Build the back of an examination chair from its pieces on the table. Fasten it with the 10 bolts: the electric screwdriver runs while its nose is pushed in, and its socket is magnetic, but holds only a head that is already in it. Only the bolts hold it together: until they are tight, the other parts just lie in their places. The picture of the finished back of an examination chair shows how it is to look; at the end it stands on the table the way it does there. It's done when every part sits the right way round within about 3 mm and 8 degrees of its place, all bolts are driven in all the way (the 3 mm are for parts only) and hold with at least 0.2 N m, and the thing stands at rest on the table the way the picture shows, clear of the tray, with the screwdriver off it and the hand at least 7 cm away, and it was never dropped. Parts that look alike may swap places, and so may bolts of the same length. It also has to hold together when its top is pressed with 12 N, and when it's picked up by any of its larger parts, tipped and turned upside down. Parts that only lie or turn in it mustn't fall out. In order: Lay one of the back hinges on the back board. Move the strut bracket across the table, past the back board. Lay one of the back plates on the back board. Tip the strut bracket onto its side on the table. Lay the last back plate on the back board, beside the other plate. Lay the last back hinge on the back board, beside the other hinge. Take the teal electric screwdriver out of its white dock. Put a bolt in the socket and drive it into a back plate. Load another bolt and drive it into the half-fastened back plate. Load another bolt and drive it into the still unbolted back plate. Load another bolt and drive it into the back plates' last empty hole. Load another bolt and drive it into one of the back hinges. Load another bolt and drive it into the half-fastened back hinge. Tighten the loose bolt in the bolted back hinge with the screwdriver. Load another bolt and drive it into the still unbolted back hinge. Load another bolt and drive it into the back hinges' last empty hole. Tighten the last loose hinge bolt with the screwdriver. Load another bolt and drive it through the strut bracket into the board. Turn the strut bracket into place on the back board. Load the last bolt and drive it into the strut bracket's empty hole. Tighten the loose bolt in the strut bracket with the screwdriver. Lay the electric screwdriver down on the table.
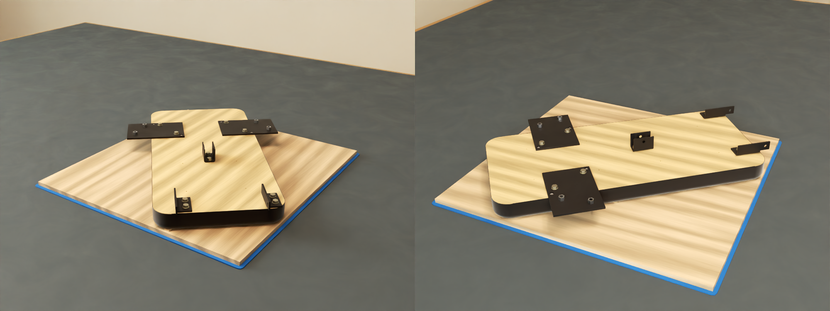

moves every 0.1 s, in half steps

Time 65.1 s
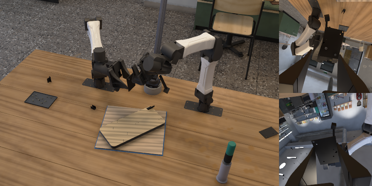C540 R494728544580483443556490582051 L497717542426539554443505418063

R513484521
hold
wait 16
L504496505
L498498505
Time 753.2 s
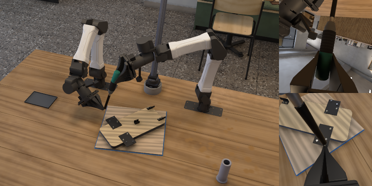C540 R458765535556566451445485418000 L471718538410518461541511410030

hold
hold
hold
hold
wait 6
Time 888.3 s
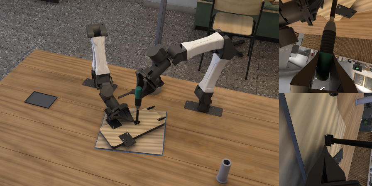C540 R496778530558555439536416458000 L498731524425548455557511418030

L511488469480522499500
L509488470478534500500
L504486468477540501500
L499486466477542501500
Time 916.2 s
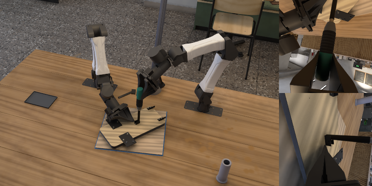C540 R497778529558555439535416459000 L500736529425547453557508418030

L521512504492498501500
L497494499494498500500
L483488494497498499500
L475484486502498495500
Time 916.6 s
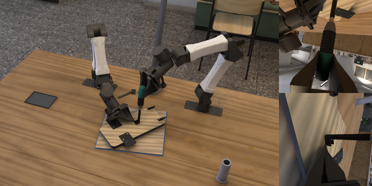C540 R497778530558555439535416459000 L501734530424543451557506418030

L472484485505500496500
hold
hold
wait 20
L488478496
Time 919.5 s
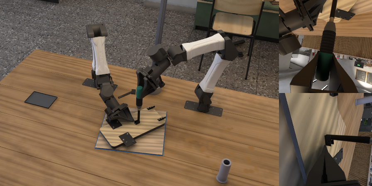C540 R497778529558554439535416459000 L500734529425545452556506418030

L529416525478496563500
L509416518484496550500
L477420503493498526500
L452428489502500506500
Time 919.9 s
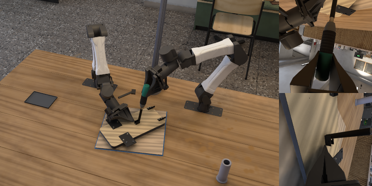C540 R497778530558554439535416459000 L505734533421532447557506418030

L434440477512502487500
L429456469518504475500
L440468468522506474500
L455474473520506481500
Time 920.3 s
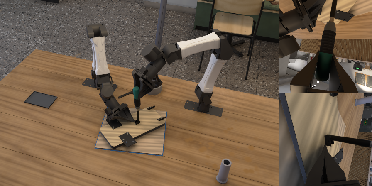C540 R497778529558554439535416459000 L494735527431556454558504419030

L479466485512506497500
L502454499500504517500
L519442516487502538500
L530432527475500551500
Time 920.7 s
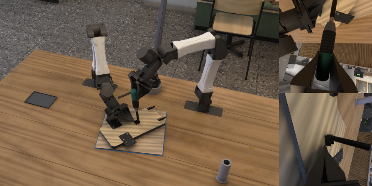C540 R497778529558554439535416459000 L494734525431558456557507418030

L520434522478500546500
L499440509487500531500
L485444500
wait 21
L482440499
L485436500492500523500
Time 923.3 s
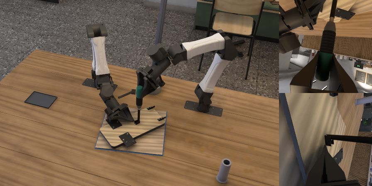C540 R497778529558554439535416459000 L498733528426548453557506418030

L509428511484498541500
L536422524474496564500
L537422528473496567500
L514426518480496551500
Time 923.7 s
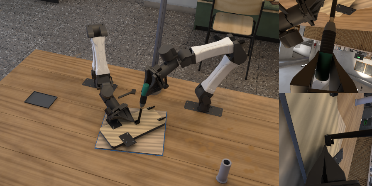C540 R497778529558554439535416459000 L506732533420530448556507418030

L474430500495498524500
L444436484505500502500
L418446469516502481500
L414460457524502469500
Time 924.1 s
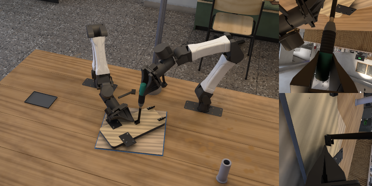C540 R497778530558554439535416459000 L500732531424542450556503418030

L425474455527500470500
L443482461525500477500
L471474477514500498500
L497458493502498521500
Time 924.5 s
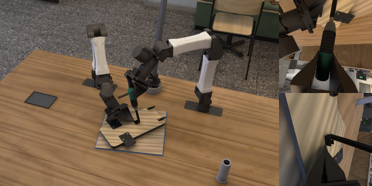C540 R497778529558554439535416459000 L491733524436565459556504417030

L521444515485496543500
L534436531474496558500
L522440523477496550500
L499446507488498533500
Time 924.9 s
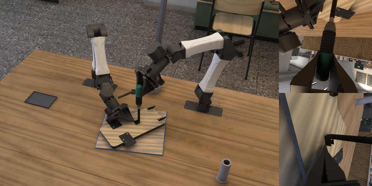C540 R497778530558554439535416459000 L499731528426548453557506418030

hold
L481448497
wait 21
L481446497
L483440496
L487436495497500525500
L493434488501502530500
L497432486505504533500
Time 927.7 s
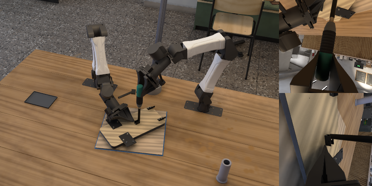C540 R497778529558554439535416459000 L499731527426548453556507418030

L495432489503502533500
L488436496498500527500
L480440504490500519500
L476442510486498514500
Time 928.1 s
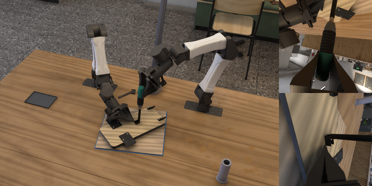C540 R497778530558554439535416459000 L500731527425548455556510418030

L472444516482498509500
L471444518480498508500
L474446515482498509500
L481446508486498514500
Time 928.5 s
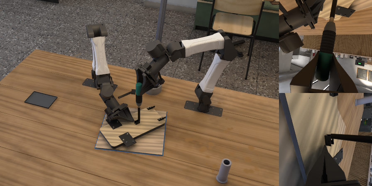C540 R497778529558554439535416459000 L498730531427548450557500418030

L489450500492498518500
L494452491498500522500
L498448484505500528500
L496448480505500528500
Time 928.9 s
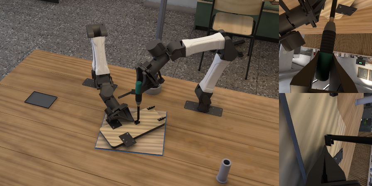C540 R497778529558554439535416459000 L498729530426546451556503417030

L493454483
L488460492497500519500
hold
L489458494496498517500
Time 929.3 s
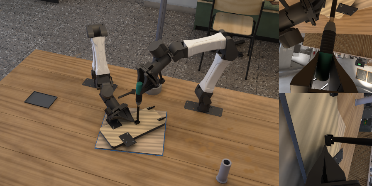C540 R497777529558554439535416459000 L498729529425546452556506417030

L489458494
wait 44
R425676619571510551500
R435660604564508545500 L490460487495498513500
R447642587554508538500 L497462477490496508500
R464606560539506527500 L510470457485494500500
R478568537526504515500 L526478437477490492500
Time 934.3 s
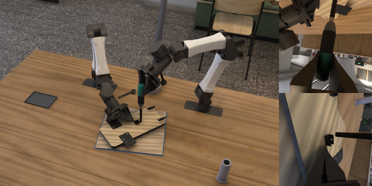C540 R497776529558553438535415460000 L502730525429548449557499418030

R490542523516502508500 L546490421473488481500
R499514513510500503500 L561500412471488471500
R503490507504500500500 L571510409472488464500
R504468505502498499500 L575514409475488460500
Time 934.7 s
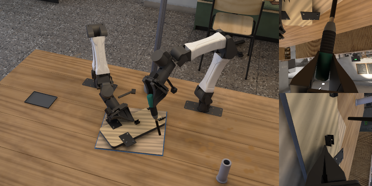C540 R497775529558553439535415459000 L515735510445556438558472424030

R498446496496498500500 L579516412478490457500
R490434485488498503540 L582516415481490454500
R467438477481502512500 L588518419484492450500
R436454470478506524500 L588516425489492451500
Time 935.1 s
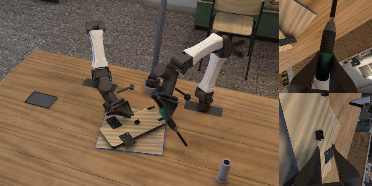C540 R492767527555553435540415465039 L532743496469567432547449428030

R409464468476506538500 L588512430492494449500
R394468472478506546500 L587510432496496448500
R382468481480504551500 L591512437500498448500
R378470492484504552500 L596518444507498448500
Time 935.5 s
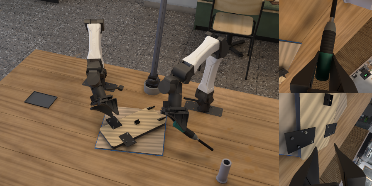C540 R471763523536558427564428474040 L550751486495577436527439425030

R377474500491502553500 L600522448512500445500
R378478509498500553500 L604526453518502443500
R380482519504498552500 L605530461523504445500
R380486529510498550500 L606534468530504447500
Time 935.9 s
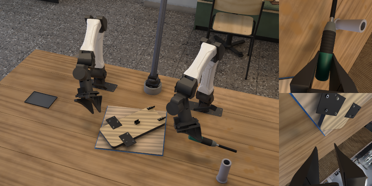C540 R448761526515568428585454475040 L569761480521585451504449414030

R385492540517494547500 L602536476535506449500
R389498550523492545500 L601538483541506451500
R392498559527490541500 L600538492545506456500
R398500563531488535500 L594536498545508462500
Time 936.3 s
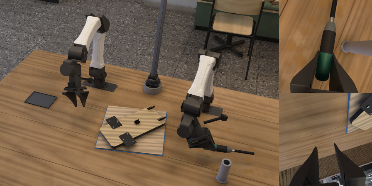C540 R427761536498580441596485476040 L587772478542588477490479403030

R416500558532488526500 L576526501537506470500
R436500550529488518500 L555516502525504477500
R458498534521492513500 L536512498512504482500
R477496518511496506500 L523512497
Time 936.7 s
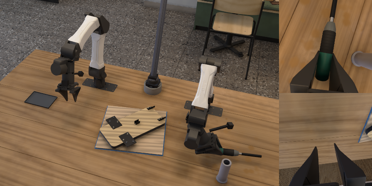C540 R416761545493588453598499483040 L594779479548587489486495401030

R489496509506500504500 L519514499502502488500
L518518501
L516514502
L513510501
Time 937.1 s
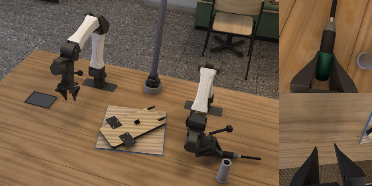C540 R416761545492589455598500482040 L594784480548587490486497401030

L514502498498500490500
L516498498
hold
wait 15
L514492497
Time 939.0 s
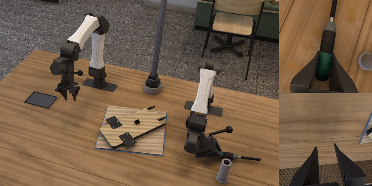C540 R416761545492589454598500482040 L595785480548587490486497401030

L511494495
L511498495
L511500495
L511498495
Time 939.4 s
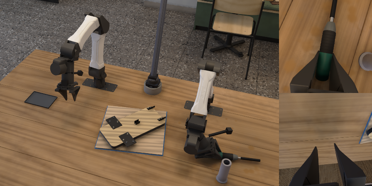C540 R416761545492589454598500482040 L594786480548587490486497401030

L510498498
L509500501499500492500
L508502503500500494500
L506506504500500496500
L507508506501500497500
L504508505
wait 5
L504508505501500497518
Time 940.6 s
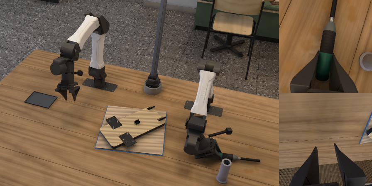C540 R416761545492589454598500482040 L594787480548587490486497401030

hold
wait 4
L504506505
L502494499499500498500
L502480495497500499500
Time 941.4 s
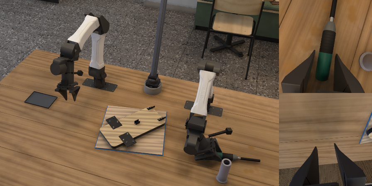C540 R416761545492589454598500482040 L594787480548587490485497401048

L501462493496500500500
L498444490
L500424489
L503414490
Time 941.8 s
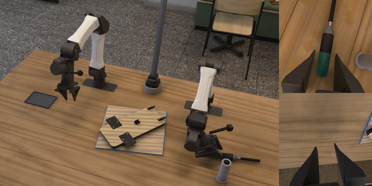C540 R416761545492589454598500482040 L595779480548587491486497401048

L502418495
L503430497
L503450497
L503466497
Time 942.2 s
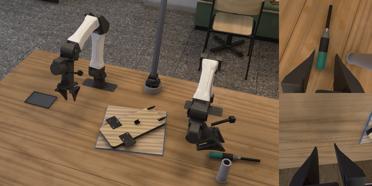C540 R416761545492589454598500482040 L595768479548587490486496401048

L503476497
hold
hold
hold
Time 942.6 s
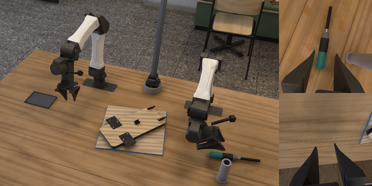C540 R416761545492589454598500482040 L595767479548587490486497401048

hold
hold
hold
hold
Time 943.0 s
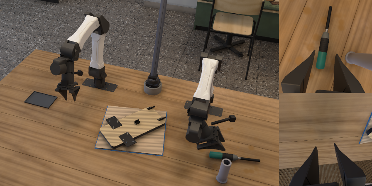C540 R416761545492589454598500482040 L595767479548587490486497401048

hold
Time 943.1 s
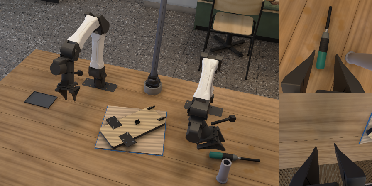C540 R416761545492589454598500482040 L595767479548587490486497401048

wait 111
L502486499
done
